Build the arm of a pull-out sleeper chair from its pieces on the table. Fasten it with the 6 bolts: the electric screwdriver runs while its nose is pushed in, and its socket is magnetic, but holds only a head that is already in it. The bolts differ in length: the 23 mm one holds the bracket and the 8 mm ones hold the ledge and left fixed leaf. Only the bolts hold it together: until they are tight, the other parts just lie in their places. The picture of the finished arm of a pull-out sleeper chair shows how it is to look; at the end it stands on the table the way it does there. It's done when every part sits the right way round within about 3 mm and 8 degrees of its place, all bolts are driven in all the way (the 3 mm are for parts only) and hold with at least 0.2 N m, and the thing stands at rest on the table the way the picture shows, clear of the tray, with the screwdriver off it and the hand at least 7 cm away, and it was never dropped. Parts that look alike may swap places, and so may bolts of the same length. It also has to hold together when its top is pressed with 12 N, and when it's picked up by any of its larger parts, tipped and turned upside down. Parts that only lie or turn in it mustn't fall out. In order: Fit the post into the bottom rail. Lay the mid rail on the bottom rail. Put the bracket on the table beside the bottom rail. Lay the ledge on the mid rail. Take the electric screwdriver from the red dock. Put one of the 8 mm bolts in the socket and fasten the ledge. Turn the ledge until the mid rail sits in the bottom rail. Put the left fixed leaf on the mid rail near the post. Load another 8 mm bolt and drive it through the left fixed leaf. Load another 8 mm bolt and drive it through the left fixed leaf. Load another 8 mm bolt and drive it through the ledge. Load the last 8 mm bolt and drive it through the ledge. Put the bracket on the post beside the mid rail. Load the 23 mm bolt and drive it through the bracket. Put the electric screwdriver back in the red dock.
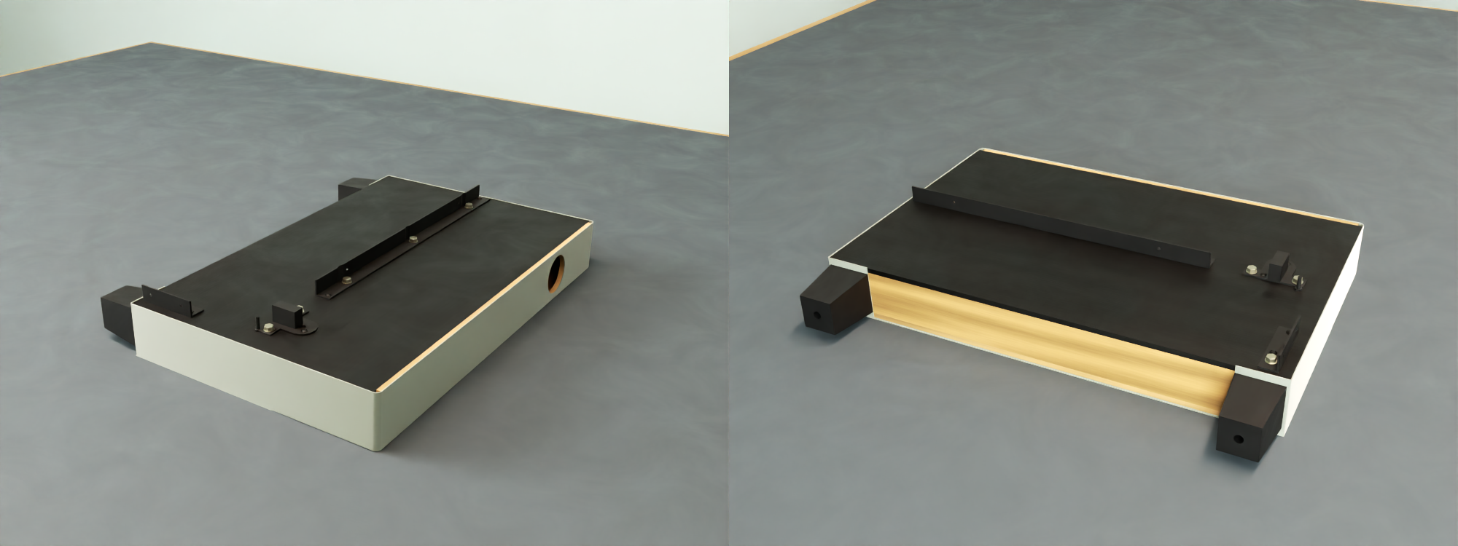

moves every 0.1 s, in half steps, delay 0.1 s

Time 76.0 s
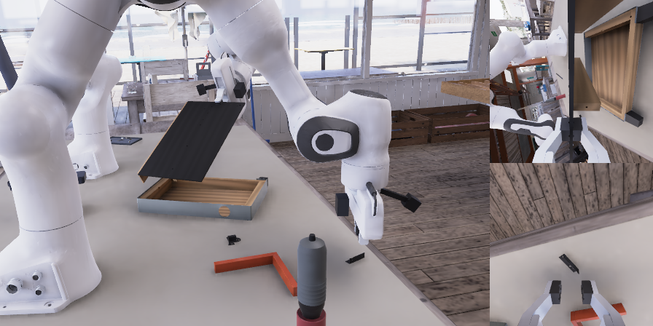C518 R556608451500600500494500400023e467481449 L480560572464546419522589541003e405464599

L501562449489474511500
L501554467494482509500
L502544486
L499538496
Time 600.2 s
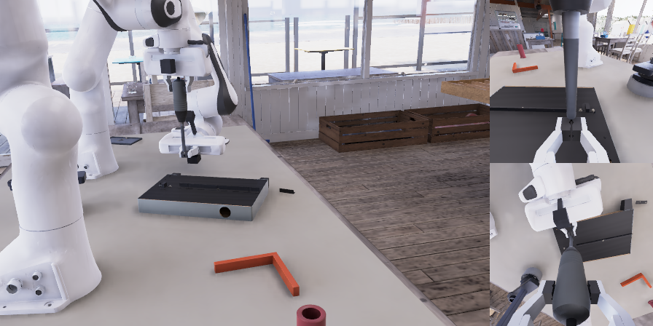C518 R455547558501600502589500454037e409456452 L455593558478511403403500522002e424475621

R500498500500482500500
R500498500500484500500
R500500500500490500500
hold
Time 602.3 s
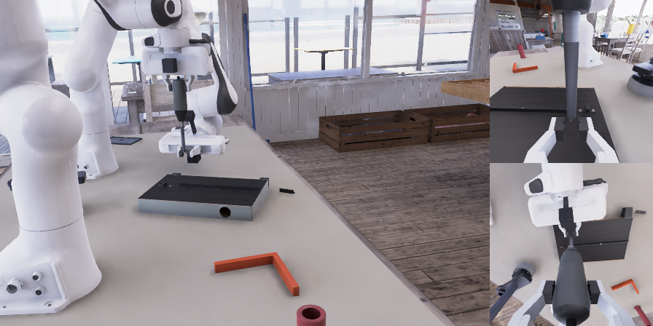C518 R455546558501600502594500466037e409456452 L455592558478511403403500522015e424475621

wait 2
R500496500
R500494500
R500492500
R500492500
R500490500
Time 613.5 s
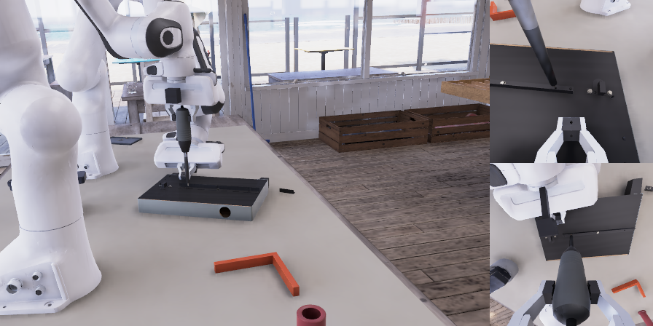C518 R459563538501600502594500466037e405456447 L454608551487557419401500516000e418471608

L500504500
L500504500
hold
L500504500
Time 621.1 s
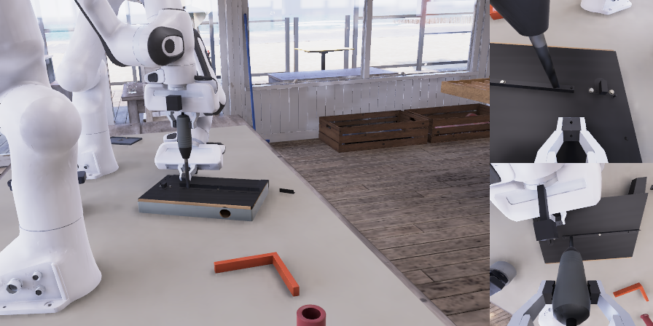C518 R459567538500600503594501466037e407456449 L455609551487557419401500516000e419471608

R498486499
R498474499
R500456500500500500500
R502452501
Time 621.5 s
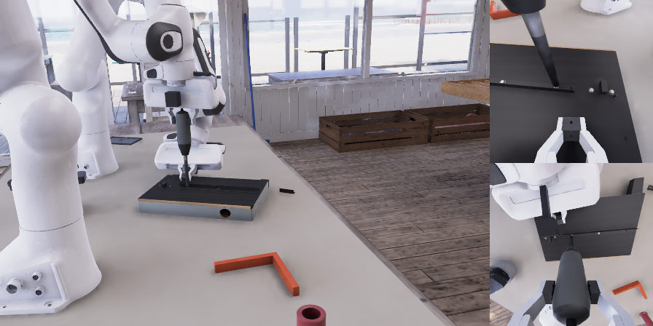C518 R458564538501600503594500466037e406456448 L455609551487557419401500516000e419471608

R502464501
R500478500
hold
hold
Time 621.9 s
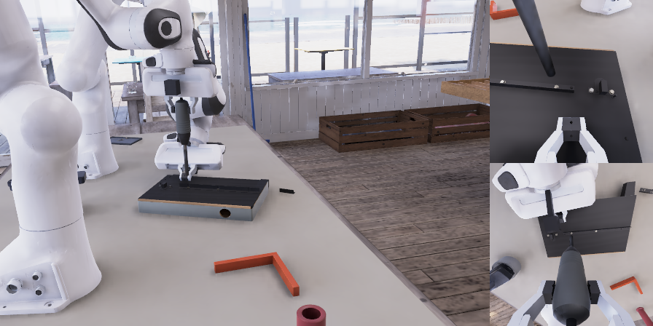C518 R459558538501600503594500466037e402456445 L455609551487557419401500516000e419471608

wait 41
L499500502
L499492504
L502478509
L504460516
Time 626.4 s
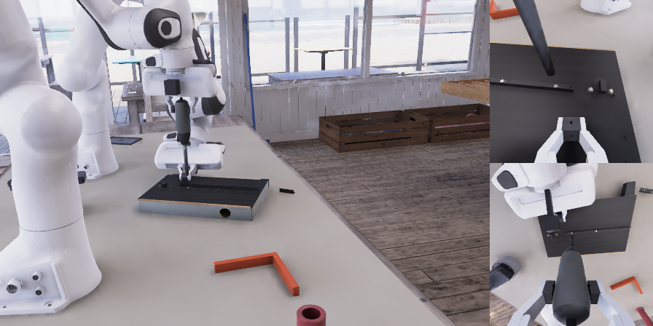C518 R459558538501600503594500466037e402456444 L454608551487557419401500516000e418471608

L510460534502500499500
L517476559507502498500
L526492580509502498500
L533500592511502499500
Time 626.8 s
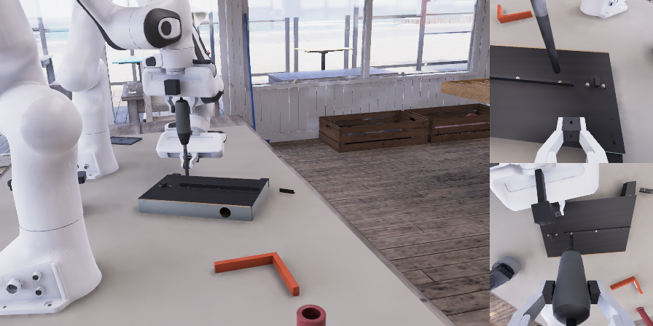C518 R459558538501600503594500466037e402456444 L456601558488559420401501516000e411466610

L532502596511502497506
L532504598513502497500
L530506597513502497500
L528506597513502497500
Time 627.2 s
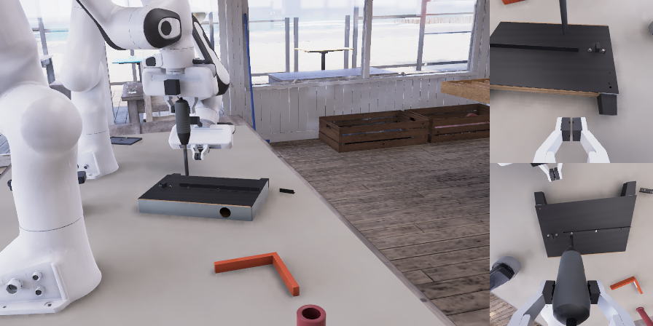C518 R459558538501600503594500466037e402456444 L463602578488566426402501517003e410465615

L524504597513502497500
L517504598513502497500
L511506598513502497505
L505506599514502495500
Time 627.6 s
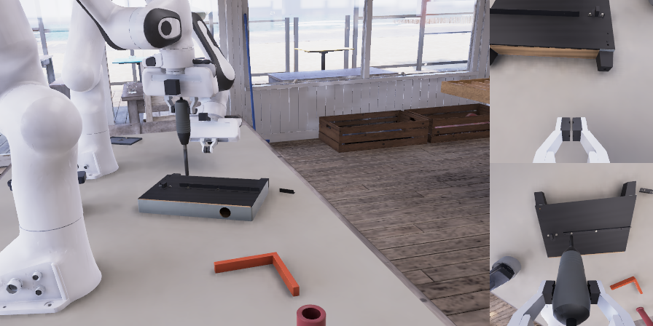C518 R459558538501600503594500466037e402456444 L468603599488572432402501519003e411466621

L501504598514502495500
L498504599513502497500
L494504600513502497500
L486504600513502497500
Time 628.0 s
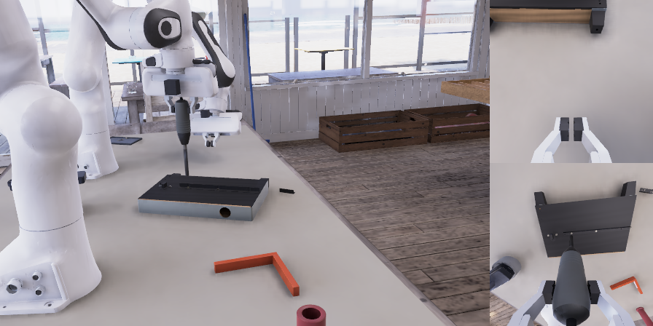C518 R459558538501600503594500466037e402456444 L468603617489578438402502521005e410466625

L482504599513502497503
L478506598513502497500
L470506596513502497500
L465504592513502497500
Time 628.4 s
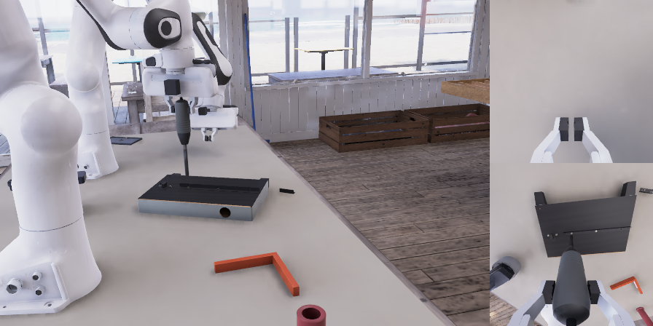C518 R459558538501600503594500466037e402456444 L465604639489583446403502522006e409467630

L460504589513502497503
L456504588513502497500
L452504587513502497500
L449502584513502497500
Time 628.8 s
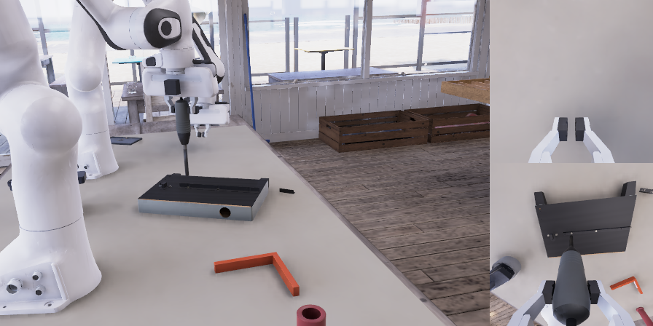C518 R459558538501600503594500466037e402456444 L456605660491589455403502525009e407466634

L441504580513502497500
L438504579515502498500
L432506575515502498505
L429504572513502497500
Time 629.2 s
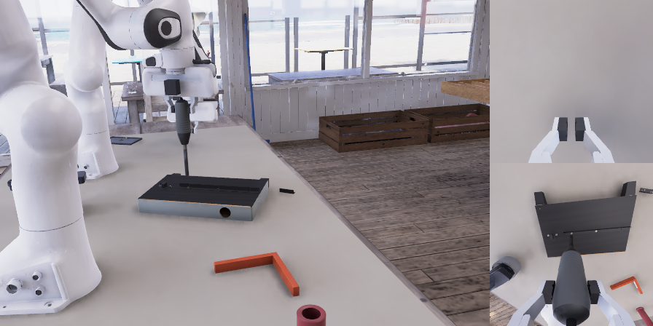C518 R459558538501600503594500466037e402456444 L444606678492593463404502526009e404466638

L426504567513502497500
L424502560513502497500
L421502555513500497500
L418504552513500497500
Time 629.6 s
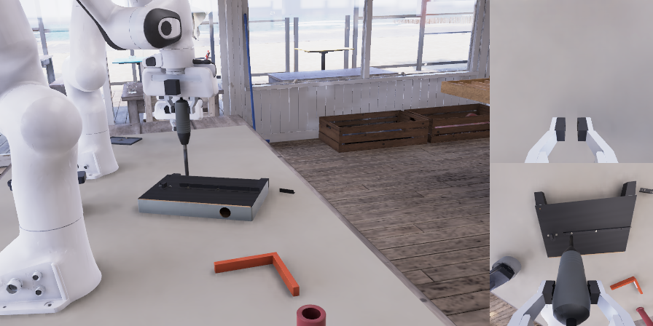C518 R459558538501600503594500466037e402456444 L429607692494596472404502528014e399465641

L414504549513502497500
L413504547515502498503
L411504540515502498500
L408506535513502497500
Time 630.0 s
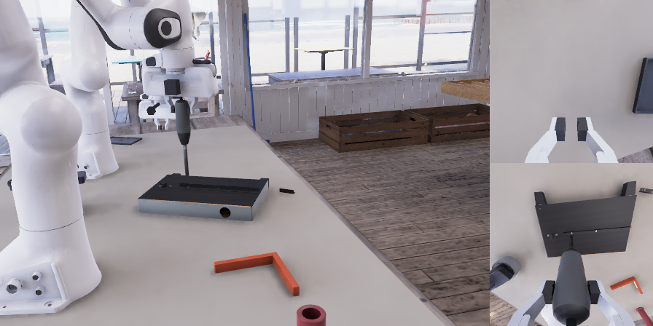C518 R459558538501600503594500466037e402456444 L411607703496598481404502530016e395465644

L405506530513502497500
L403506530513502497500
L403504528513500497500
L403504530513500497503
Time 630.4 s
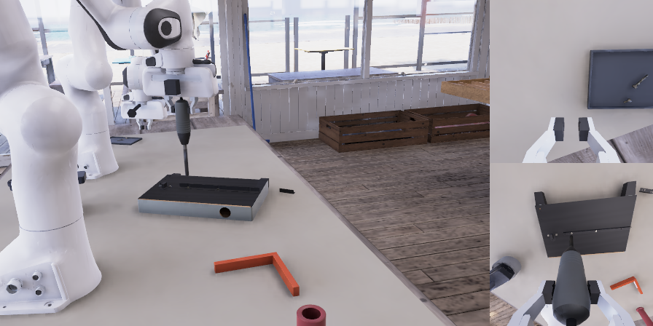C518 R459558538501600503594500466037e402456444 L393608709498599490405501531017e390465648

L415506525513502499500
L435514518508500500500
L462520511504500499500
L482520506502500501496
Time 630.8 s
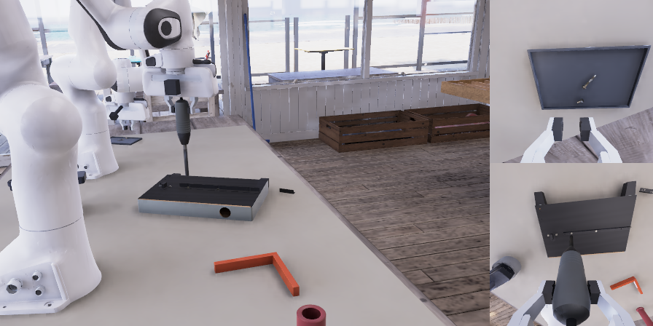C518 R459558538501600503594500466037e402456444 L373610715500600499405500533020e385466653

L498512501
hold
hold
L500500500
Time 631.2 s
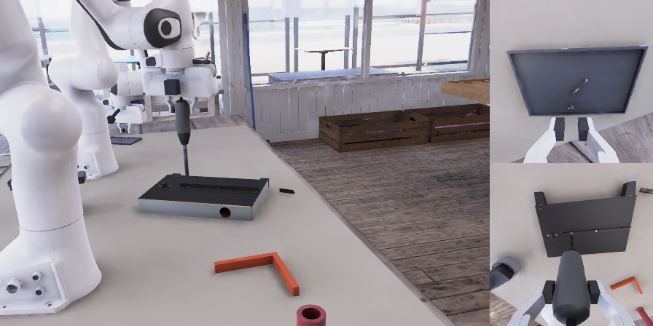C518 R459558538501600503594500466037e402456444 L371613716500600500405500533016e384468656

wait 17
L500504500
L500510500
L502516501
L502520501
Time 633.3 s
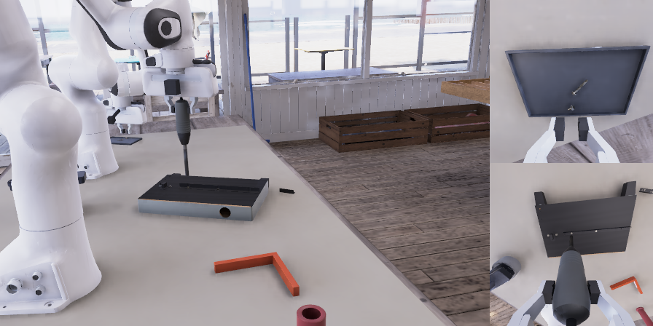C518 R459558538501600503594500466037e402456444 L371614716500600500405500533016e385469657

L502520501
L500518500
L500514500
L500510500
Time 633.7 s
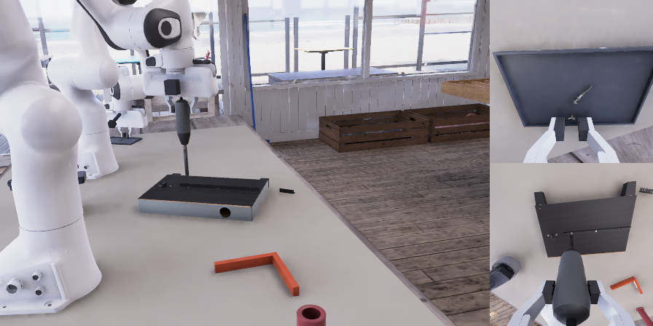C518 R459558538501600503594500466037e402456444 L371618716500600500405500533016e385471661

hold
L500502500
L500502500
hold
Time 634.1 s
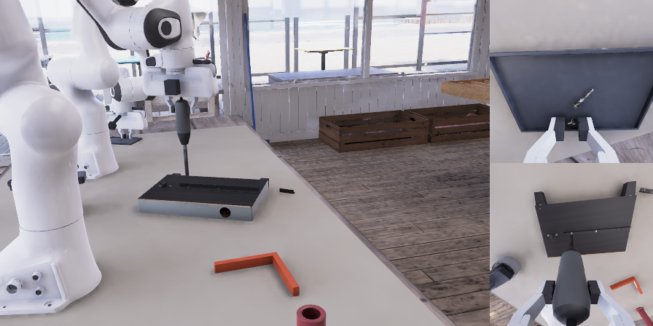C518 R459558538501600503594500466037e402456444 L371619716500600500405500533016e385472662

hold
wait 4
L500500500500500500497
hold
hold
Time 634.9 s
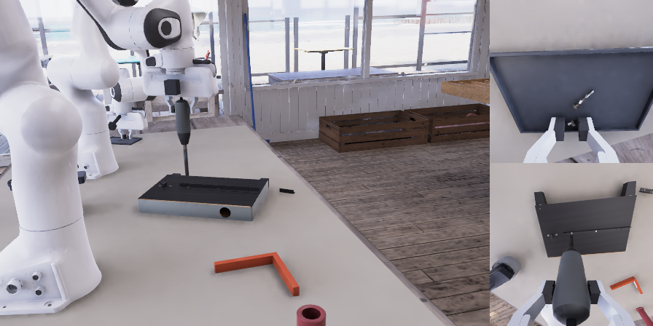C518 R459558538501600503594500466037e402456444 L371619716500600500405500533013e385472662

L500500500500500500497
hold
L500500500500500500497
hold
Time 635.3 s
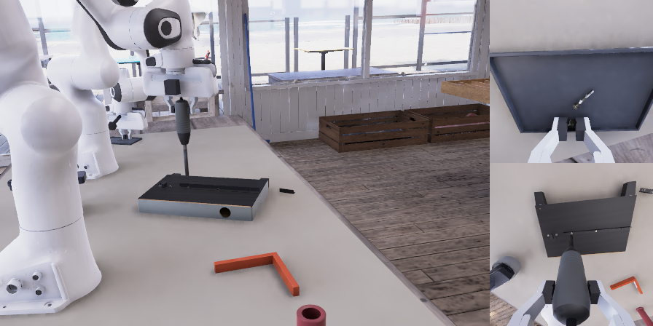C518 R459558538501600503594500466037e402456444 L371619716500600500405500533006e385472662

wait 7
L500498500
L500496500
L498492499
L490488497
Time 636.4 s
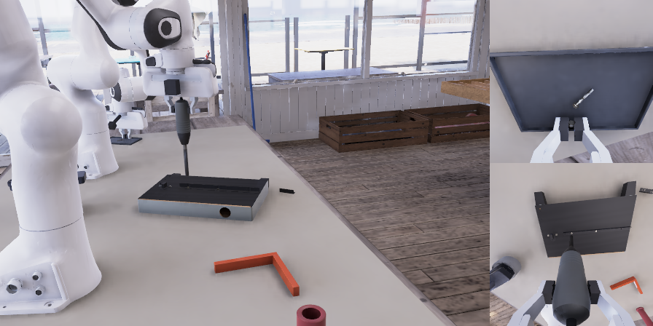C518 R459558538501600503594500466037e402456444 L371619716500600500405500533006e385472662

L478488496
L462494496
L453498496
L453502496
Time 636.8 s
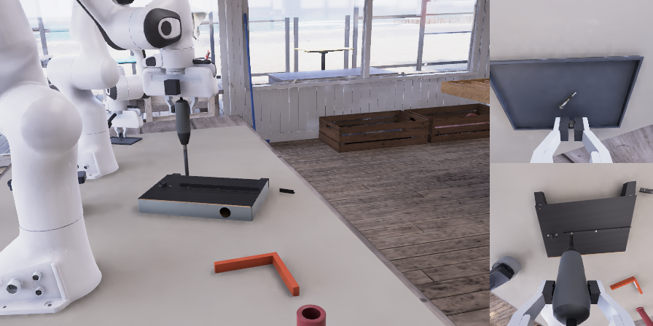C518 R459558538501600503594500466037e402456444 L367617715500600500406500533006e383471661

L466504497
L480510497
L494510498
L500510500
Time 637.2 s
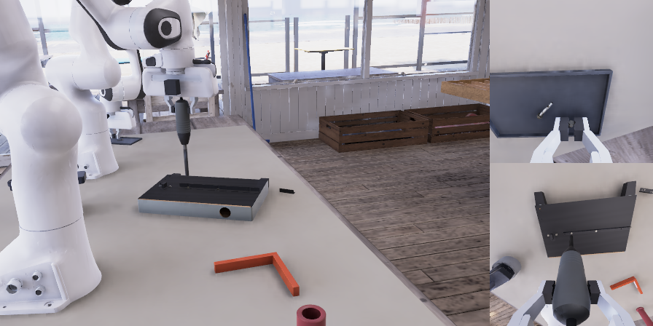C518 R459558538501600503594500466037e402456444 L359618715500600500406500533006e379471662

hold
L500502500
L500500500500500500505
hold
hold
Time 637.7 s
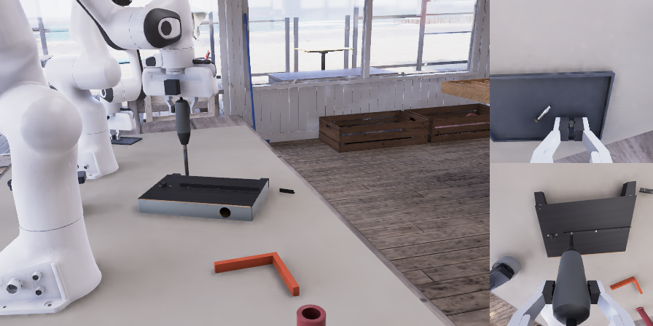C518 R459558538501600503594500466037e402456444 L359619715500600500405500533006e379472664

hold
hold
hold
hold
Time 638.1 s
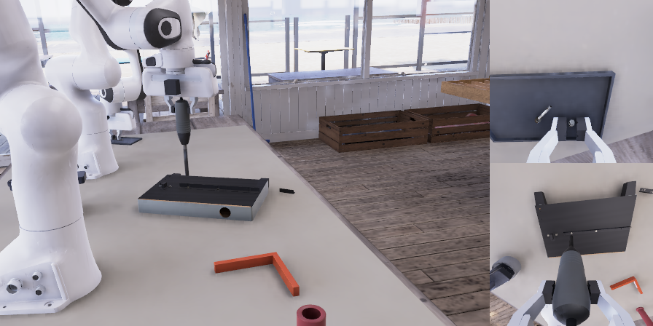C518 R459558538501600503594500466037e402456444 L359619715500600500405500533011e379472664

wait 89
L500498500
L500494500
L501484502
L503476505
L504474509500500500503
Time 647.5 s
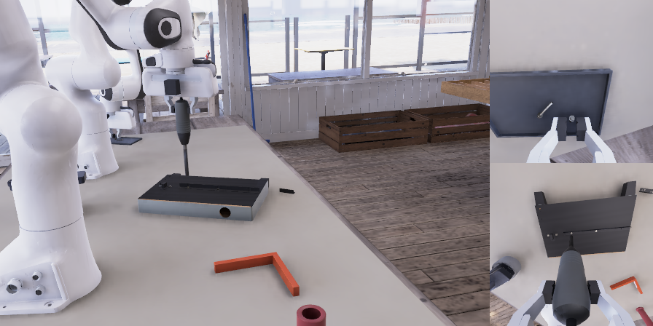C518 R459558538501600503594500466037e402456444 L360617715500600500405500533011e380471662

L507478514
L507486514
L504494509500500500497
hold
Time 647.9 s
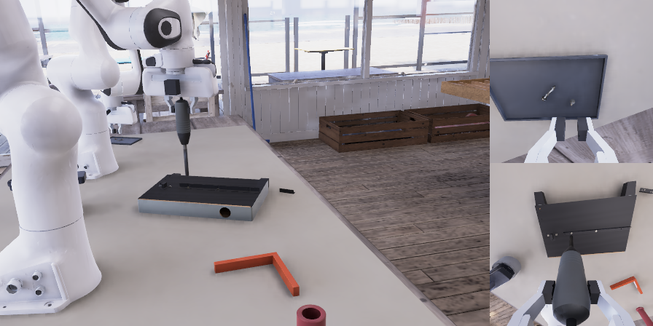C518 R459558538501600503594500466037e402456444 L361613717500600499405500533014e381469659

hold
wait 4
L500500500500500500503
hold
hold
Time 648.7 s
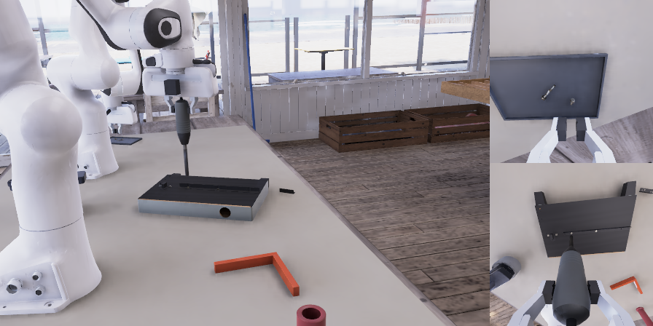C518 R459558538501600503594500466037e402456444 L361613717500600499405500533011e381469659

L500500500500500500497
hold
hold
hold
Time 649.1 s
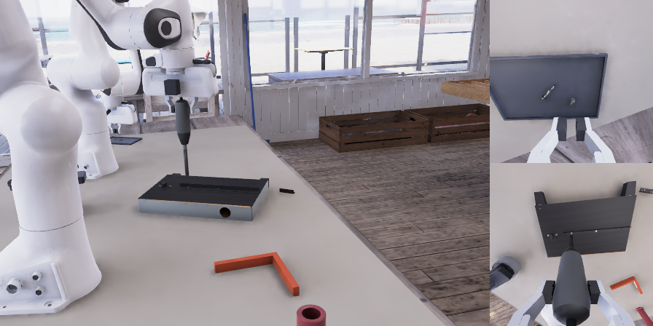C518 R459558538501600503594500466037e402456444 L361613717500600499405500533011e381469659

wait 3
L500500500502502501503
L500504500502510501500
L502508501500520500500
L504510501498524499500
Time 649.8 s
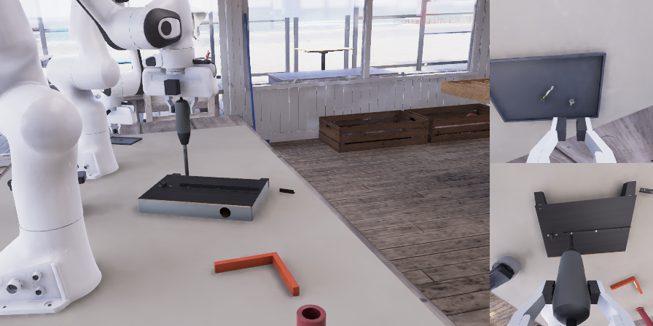C518 R459558538501600503594500466037e402456444 L361614717500600500407499537014e380469659

L502510501500524500497
L502510499500518500500
L501512498500512500497
L500510500500506500500
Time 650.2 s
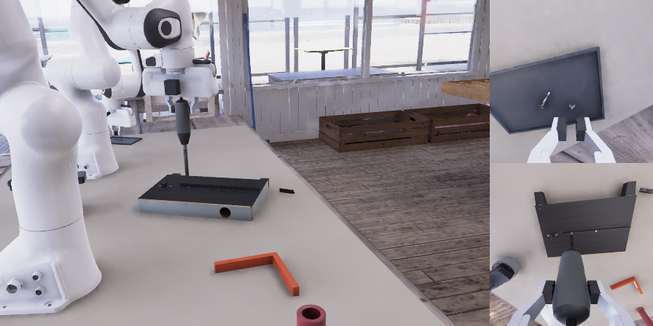C518 R459558538501600503594500466037e402456444 L361616717500600500414500551009e380470661

L500510500
L502508501
L500508500
L500506500
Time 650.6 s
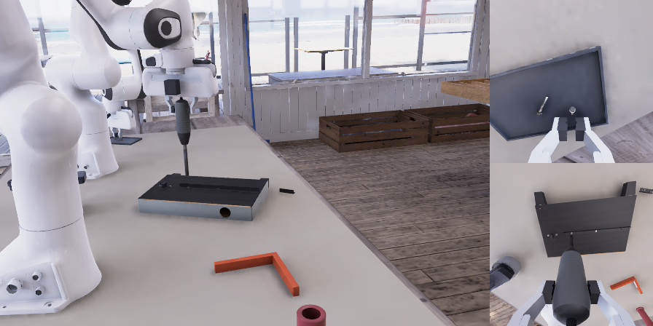C518 R459558538501600503594500466037e402456444 L361618717500600500415500553009e379472663

L500504500
L500504500
hold
L499502502
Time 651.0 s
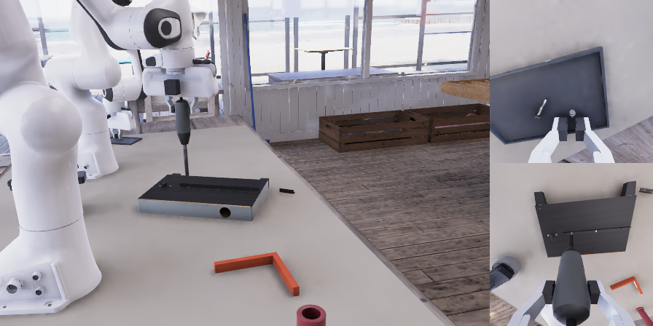C518 R459558538501600503594500466037e402456444 L361619717500600500415500553009e379472664

hold
L500502500
hold
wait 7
L500500500500502500497
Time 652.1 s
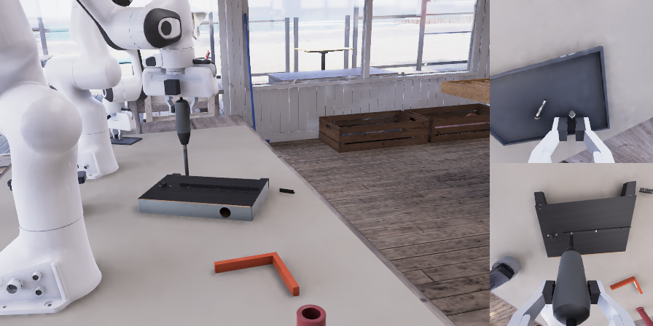C518 R459558538501600503594500466037e402456444 L361619718500600500415500553009e379473664

hold
hold
L500500500500498500504
hold
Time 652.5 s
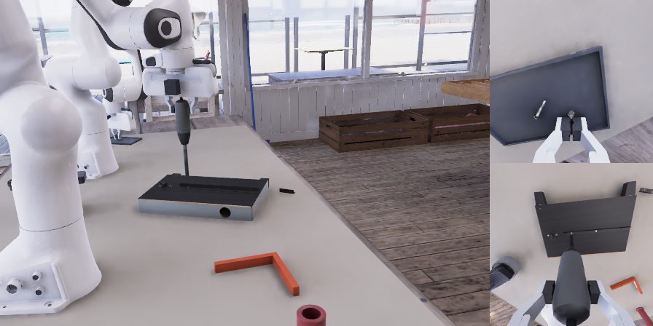C518 R459558538501600503594500466037e402456444 L361619718500600500415500553003e379473664

hold
hold
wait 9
L499500498
L497500497
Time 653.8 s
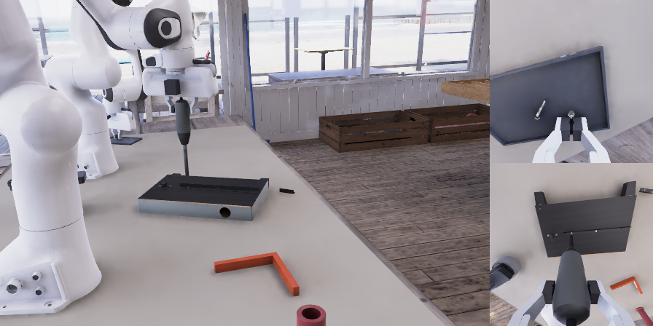C518 R459558538501600503594500466037e402456444 L361619717500600500415500553004e379473664

L497500497
L499500498
hold
hold
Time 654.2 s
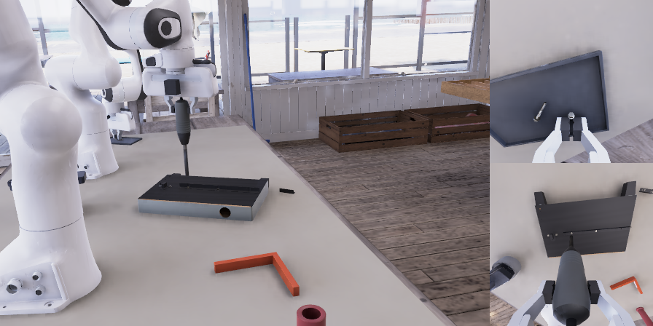C518 R459558538501600503594500466037e402456444 L361619717500600500415500553004e379473664

L500500500500500500497
hold
hold
hold
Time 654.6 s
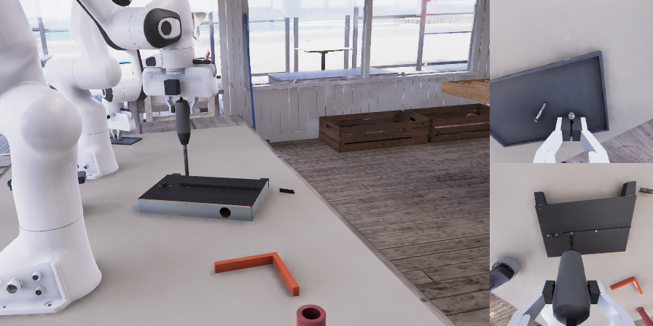C518 R459558538501600503594500466037e402456444 L361619717500600500415500553002e379473664

hold
hold
L500500500500500500506
hold
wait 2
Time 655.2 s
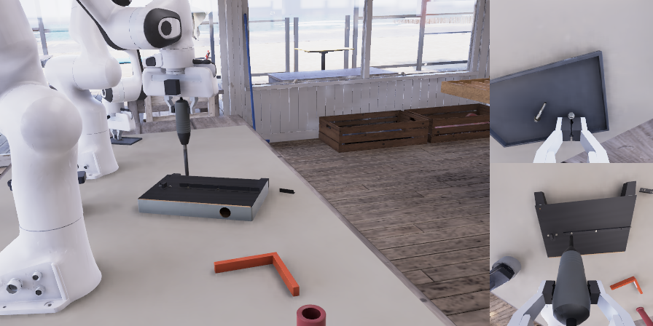C518 R459558538501600503594500466037e402456444 L361619717500600500415500553002e379473664

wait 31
L500496500
L500488500
L502476501
L506464500
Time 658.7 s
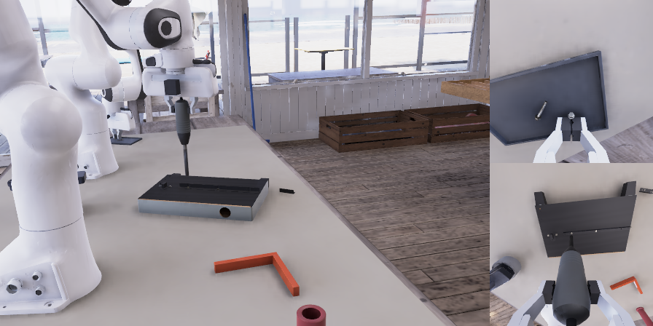C518 R459558538501600503594500466037e402456444 L361618717500600500415500553002e379472663

L530464498494498500500
L561474496487496501500
L588486495483494502500
L599490493482492504500
